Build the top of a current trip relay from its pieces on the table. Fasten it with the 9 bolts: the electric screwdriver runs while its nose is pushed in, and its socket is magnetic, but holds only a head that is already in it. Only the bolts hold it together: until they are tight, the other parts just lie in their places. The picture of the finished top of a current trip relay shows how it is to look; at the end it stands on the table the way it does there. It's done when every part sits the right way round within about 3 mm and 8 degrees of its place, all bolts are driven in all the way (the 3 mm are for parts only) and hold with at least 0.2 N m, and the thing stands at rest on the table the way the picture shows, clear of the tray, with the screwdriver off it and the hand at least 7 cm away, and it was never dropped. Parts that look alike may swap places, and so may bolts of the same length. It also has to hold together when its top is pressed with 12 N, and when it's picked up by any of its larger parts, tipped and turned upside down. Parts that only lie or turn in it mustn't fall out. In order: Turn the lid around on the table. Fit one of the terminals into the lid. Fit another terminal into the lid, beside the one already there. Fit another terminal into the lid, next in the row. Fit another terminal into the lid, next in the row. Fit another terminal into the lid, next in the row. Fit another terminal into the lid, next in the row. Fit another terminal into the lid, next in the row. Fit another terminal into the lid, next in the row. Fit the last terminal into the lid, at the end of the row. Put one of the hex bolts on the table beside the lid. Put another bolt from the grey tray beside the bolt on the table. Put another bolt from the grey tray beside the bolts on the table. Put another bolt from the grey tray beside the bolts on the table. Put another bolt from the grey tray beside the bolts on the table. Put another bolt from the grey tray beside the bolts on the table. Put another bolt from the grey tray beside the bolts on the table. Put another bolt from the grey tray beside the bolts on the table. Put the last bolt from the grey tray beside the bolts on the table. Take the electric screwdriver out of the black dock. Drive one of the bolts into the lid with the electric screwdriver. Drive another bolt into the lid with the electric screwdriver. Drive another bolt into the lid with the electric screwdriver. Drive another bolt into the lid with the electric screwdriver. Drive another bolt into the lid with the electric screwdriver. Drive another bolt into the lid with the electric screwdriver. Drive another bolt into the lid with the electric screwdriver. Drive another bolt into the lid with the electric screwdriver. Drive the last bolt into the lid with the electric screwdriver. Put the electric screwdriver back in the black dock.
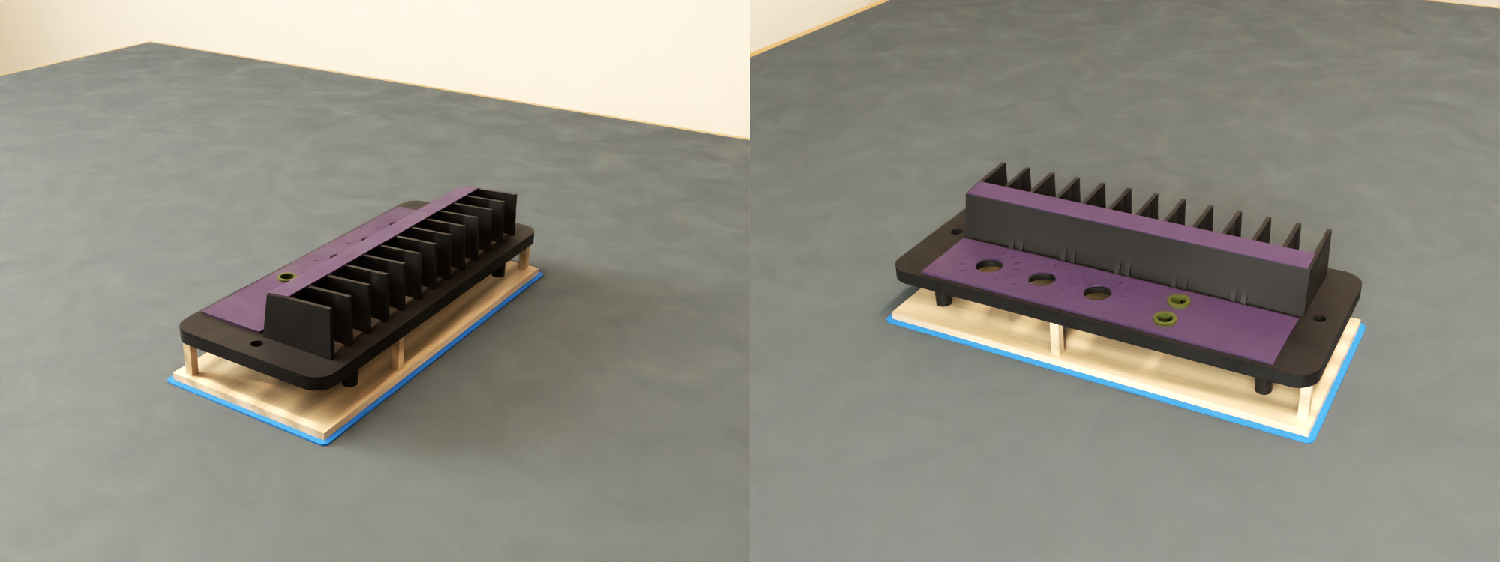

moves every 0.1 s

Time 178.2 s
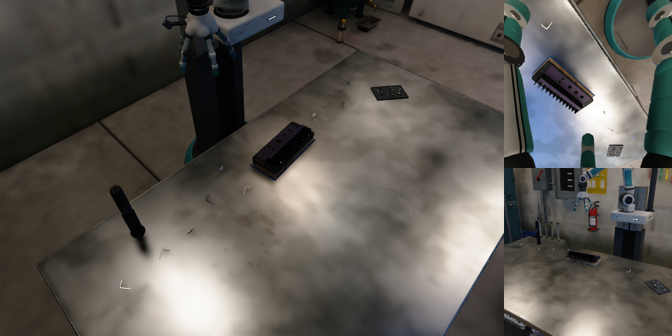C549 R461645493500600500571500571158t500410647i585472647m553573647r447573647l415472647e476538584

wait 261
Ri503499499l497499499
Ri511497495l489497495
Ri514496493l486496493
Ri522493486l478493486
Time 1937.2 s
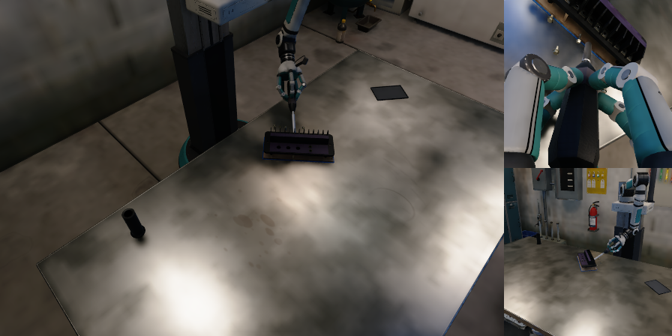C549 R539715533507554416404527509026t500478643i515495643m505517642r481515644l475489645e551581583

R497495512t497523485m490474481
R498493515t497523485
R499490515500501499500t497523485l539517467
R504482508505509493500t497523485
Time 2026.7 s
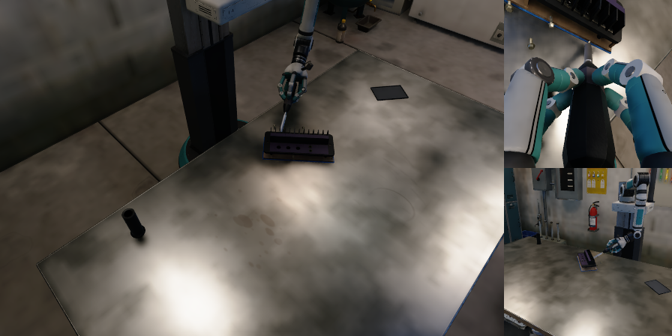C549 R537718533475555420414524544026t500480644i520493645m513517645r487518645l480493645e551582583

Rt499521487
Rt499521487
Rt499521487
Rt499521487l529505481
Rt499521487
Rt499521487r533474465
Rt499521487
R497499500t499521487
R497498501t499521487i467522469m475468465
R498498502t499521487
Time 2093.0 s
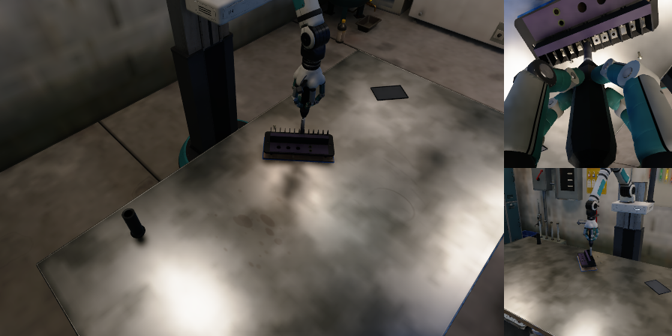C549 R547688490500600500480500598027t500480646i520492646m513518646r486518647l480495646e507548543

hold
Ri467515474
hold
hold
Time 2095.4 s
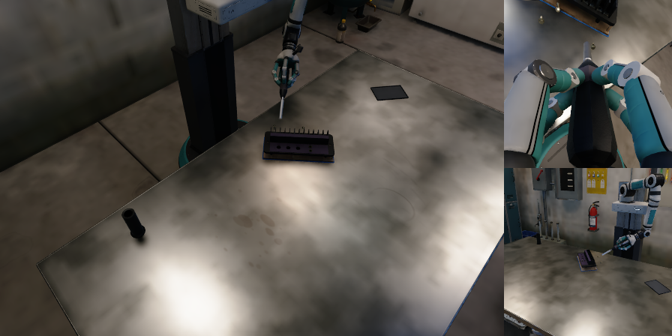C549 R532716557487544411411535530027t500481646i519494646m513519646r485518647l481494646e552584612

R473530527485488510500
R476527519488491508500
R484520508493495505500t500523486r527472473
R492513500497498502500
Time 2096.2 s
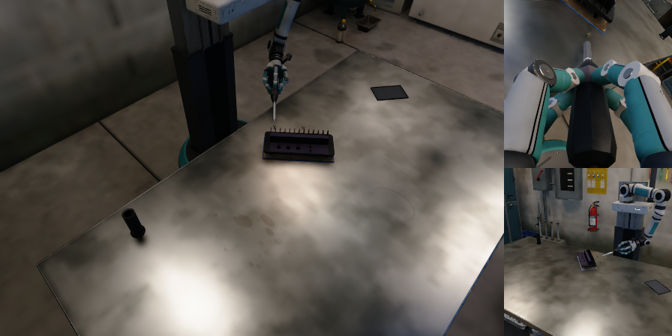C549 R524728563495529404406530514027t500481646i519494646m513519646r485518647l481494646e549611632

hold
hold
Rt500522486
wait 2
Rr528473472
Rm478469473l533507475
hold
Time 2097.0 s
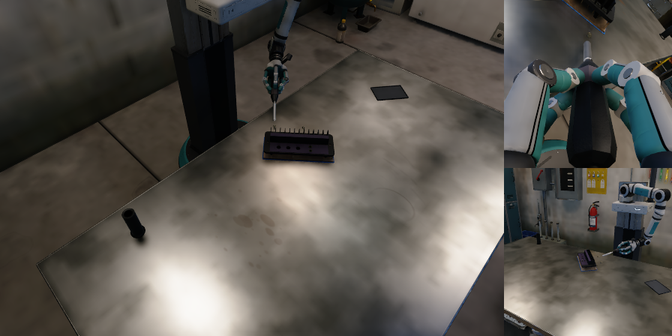C549 R524728563495529404406530514027t500481646i519494646m513519646r486518647l481494646e549611632

Rm478470473
Ri467517473m478470474r528472472
Rt500523486
Rm477470473r528472471l534507475
hold
hold
Rt500522486l533506475
Ri468517474m478470474
Rl533506476
Ri467517473m478470473
Rr529472471
hold
hold
Rt499522487m477470473
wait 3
Ri468517474r529473471
hold
Rt499521487
Rt499521487
hold
Rt499521487i468518473
Rt499521487
Rt499521487
Rt499521487
hold
R500498496
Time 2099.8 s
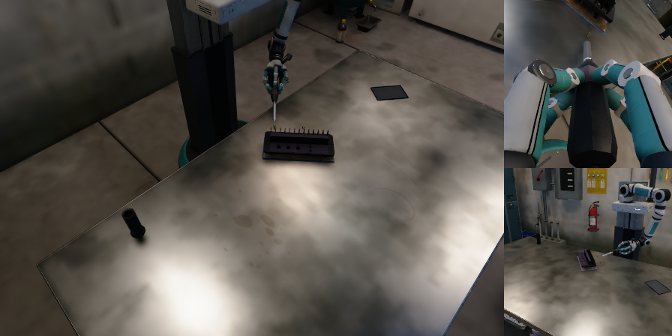C549 R524728563495529404406530514027t500481646i520494646m513519646r486518647l481494646e549611632

R501498492500501500500t499521488
R501497488t499521488
R501497486501501501500r530473470
R500498487t499521488r530473471
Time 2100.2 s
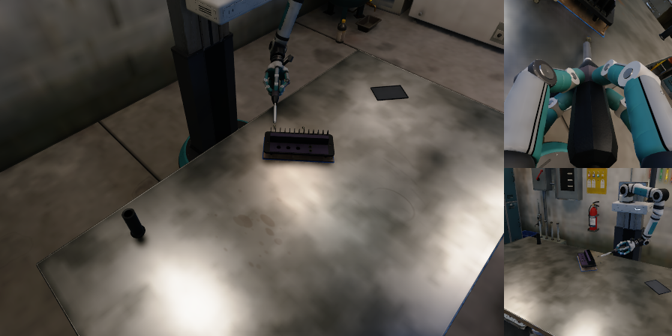C549 R525727558493530405406529516027t500481646i520494646m513519646r486518647l481494646e551610626

R500499490500501500500t499521488i468518474l532506477
R500499493t499520488
R499499495t499520488i469518474l532505477
Rm478471474r529474472l532505478
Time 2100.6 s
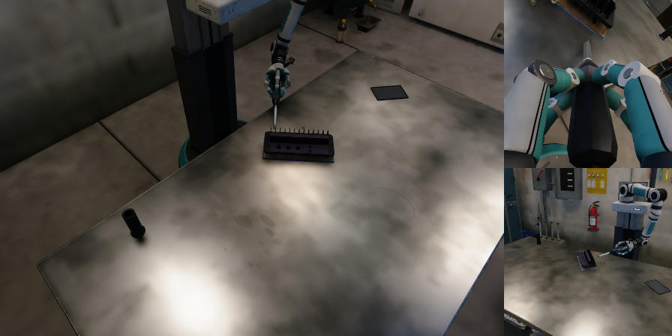C549 R525727555492530405406529517027t500481646i520494646m513519646r486518647l481494646e553610621

Rt499520489i469518475
Rt499520489
Rt499520489
Rt499519489l531505478
Rt499519489i470518476m478471475l531505479
Rt499519489r529475473
Rt499519489l530505479
Rt499518489m478472475
Rt499518489i471518476
hold
Rt499518490i470518476
Rt499519489i469519475m478471474r529474472l531505479
Rt499519489i469519474l531505478
Rt499519489r530474472
Rt499519489i470519475
Rt499519489
hold
Rl531505479
Rt499519490
Rt499519490
Rt499519490
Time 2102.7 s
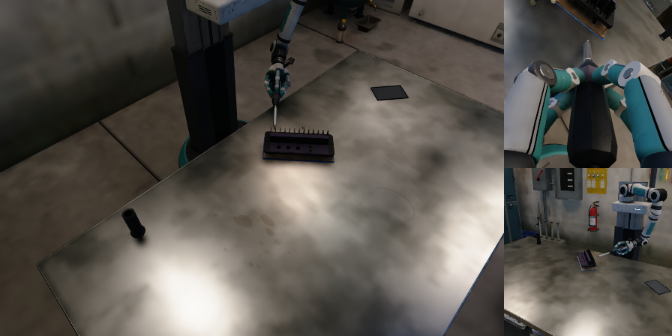C549 R525727555492530405406529516027t500481646i520494646m513519646r486518647l481494646e553610621

R499499499t499518489r530475472l530504479
R498499498t499518490i471519476m478472475r529475473l530504480
R498499497t499517490i471519477m478472476r529476474l529504481
R498499495t499517491i472519477
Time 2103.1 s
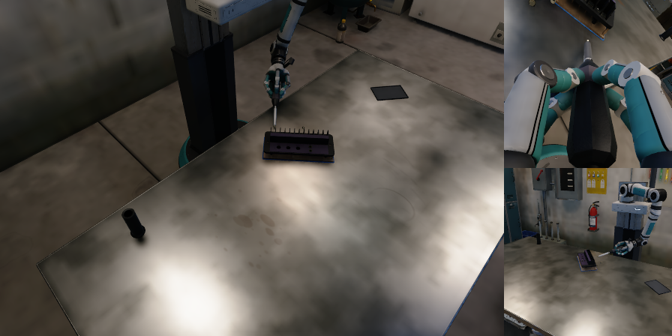C549 R525727554492530405406529516027t500481646i520494646m513519646r486518647l481494646e553610620

R498499494t499517491
R498499493t499517491
R499499492m479473476l528504481
R499499492t499516491i472519478m479473477l528504482
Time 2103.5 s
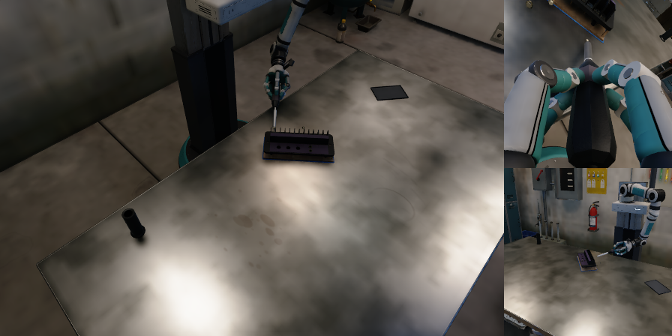C549 R525728551492530405406529517027t500481646i520494646m513519646r486518647l481494646e554611616

R498499493t499516491r529477475
R497499494t499516491
R497499493t499516491i473519478
R499499493500500500500t499516491
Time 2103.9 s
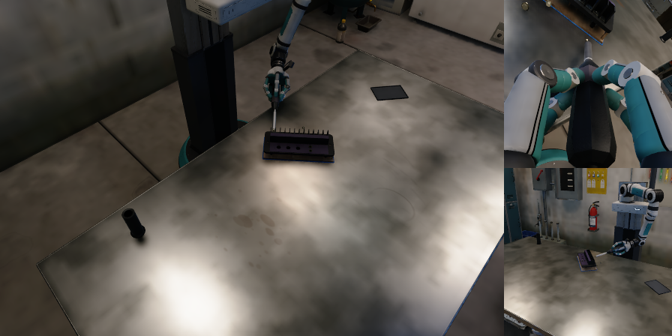C549 R524728548492530405406529516027t500481646i520494646m513519646r486518647l481494646e555611612

R499499493t499516491
R498499493t499516491
R498499493t499516491
R498498493t499516491
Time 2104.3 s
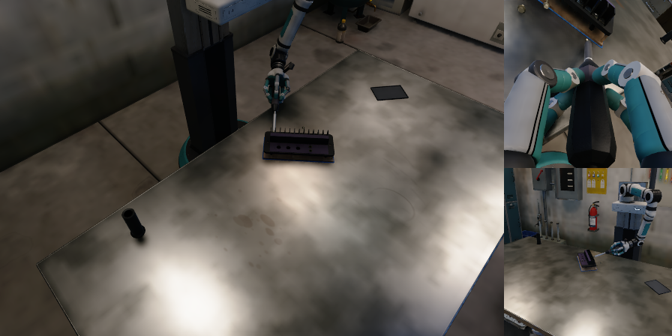C549 R524728545492530405406529517027t500481646i520494646m513519646r486518647l481494646e555611608

R499498493t499516491
R499498492t499516491
R499499493t499516491
R499499495t499516491r529477474
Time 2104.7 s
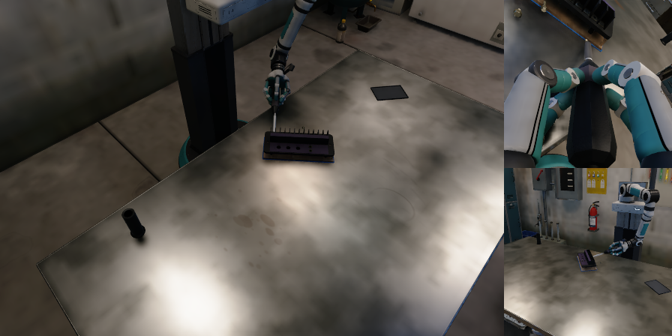C549 R524728542492530405406529517027t500481646i520494646m513519646r486518647l481494646e556611603

R498499496t499516491
R498498496t499516491
Rt499516491
R499499497t499516491
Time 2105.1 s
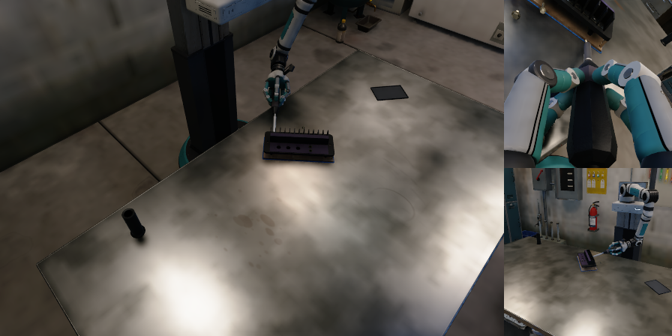C549 R524727541492529405406529517027t500481646i520494646m513519646r486518647l481494646e556611602

Rt499516491r530477474
R499499498t499516491i472519477
Rt499516491
R500498499t499516491m478473476
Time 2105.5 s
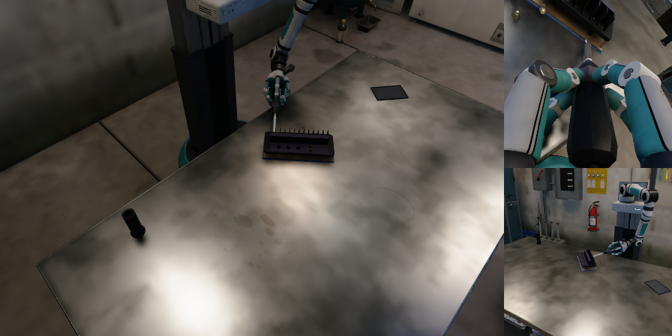C549 R524727541492530405406529517027t500481646i520494646m513519646r487519647l481494646e556611602

R499495501502500500500t499516491
R499491503505500500500t499516491
R498483502511500499500t499516491
R499477501516500499500t499516491
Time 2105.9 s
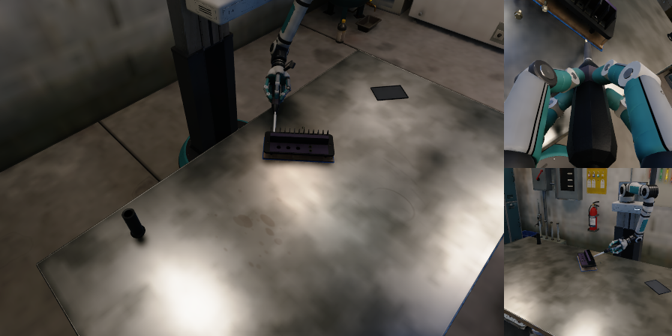C549 R524723541492540409406527520027t500481646i520494646m513519646r486519647l481494646e556603600

R498477499516500499500t499516491
R498482499513500499500t499516491
R498490500t499516491
R499496500t499516491
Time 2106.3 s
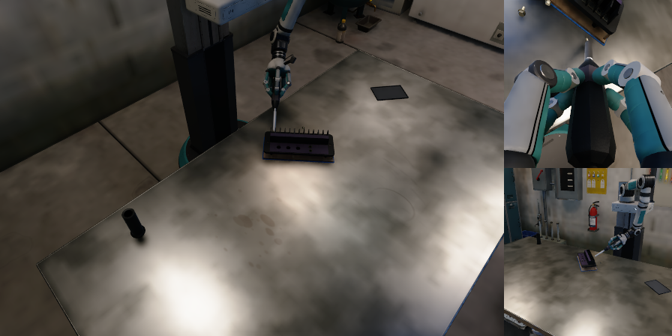C549 R524717541493554416406524523027t500481646i520494646m513519646r486519647l481494646e553585593

Rt499516491
Rt499516491
R498499500501500500500t499516491
Rt499515492
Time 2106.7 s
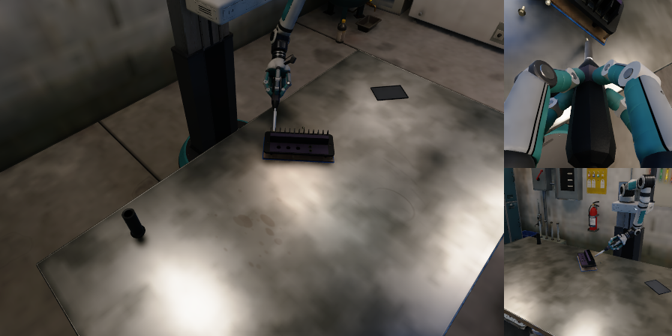C549 R524717541493554416406524524027t500481646i520494646m513519646r486519647l481494646e553585593

Rt499515492i473520478
Rt499515492
Rt499515492
Rt499515492l527504483
Rt499515492
Rt499515492
Rt499515492
Rt499515492
Rt499515492
Rt499515492
Rt499515492
Rt499515492
Rt499515492
Rt499515492
Rt499515492
Rt499515492
Rt499515492
Rt499515492
Rt499515492
Rt499515492
Rt499515492
Rt499515492
Rt499515492
Rt499515492
Rt499515492
Rt499515492
Rt499515492
Rt499515492
Rt499515492
Rt499515492
Rt499515492
Rt499515492
Rt499515492
Rt499515492
Rt499515492
Rt499515492
Rt499515492
Rt499515492
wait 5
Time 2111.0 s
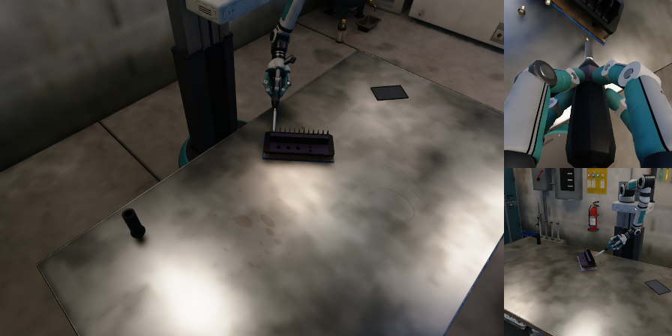C549 R524717541493554416406524524027t500481646i520494646m513519646r486519647l481494646e553585592

R500496500
R501492500t499514492
R503487499
R506483497501501499500l526504483
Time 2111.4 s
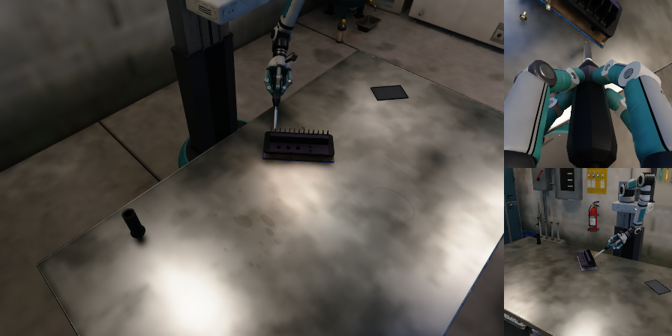C549 R525714541493554416406524524028t500480646i520494646m513519646r486518647l481494646e552582592

R513476491505508493500t499515492l527505482
R519470484510517485500t499516492i472520477m478472475r530476473
R522467479513522480500t499516492l528505482
R522467476513523479500t499516492
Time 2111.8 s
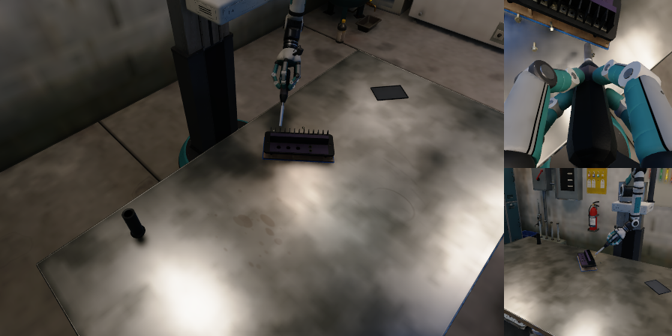C549 R534703534487569429422537550027t500480646i520494646m513519646r486518647l481494646e542561581

R523468474513522479500l527505482
R521470472514522479500t499515492m478472476l527505483
R517472471514522480500i473520478m479473476r529477474l526504483
R512475471512521481500m479473477r529477475
